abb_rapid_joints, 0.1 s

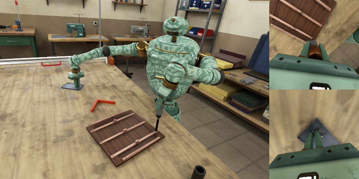R joints 67 75 -57 67 114 -100 124, 482 -615 15, 0 0 -100, 97 -23 0, 10. L joints 103 19 -72 61 132 -122 -11, 640 109 183, -3 -21 -98, -99 10 1, 30. Torso joints 198. Base. Camera 1309 274 598, -81 -38 -45, -46 89 8
T_ROB_R: MoveAbsJ [66.8,74.8,-56.5,67.1,113.5,-99.8,123.7], vmax, fine, tool0;
T_ROB_R: g_MoveTo 9.7;
T_ROB_L: MoveAbsJ [103.5,18.7,-71.5,61.4,132.1,-121.6,-10.8], vmax, fine, tool0;
T_ROB_L: g_MoveTo 30.3;
Set_torso [198.2];
Set_base [0.0,0.0,0.0];

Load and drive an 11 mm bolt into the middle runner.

T_ROB_R: MoveAbsJ [66.8,74.7,-56.5,67.0,113.5,-99.8,123.6], vmax, fine, tool0;
T_ROB_R: g_MoveTo 9.9;
T_ROB_L: MoveAbsJ [103.2,18.6,-71.1,61.1,131.4,-121.1,-11.7], vmax, fine, tool0;
T_ROB_L: g_MoveTo 0.3;
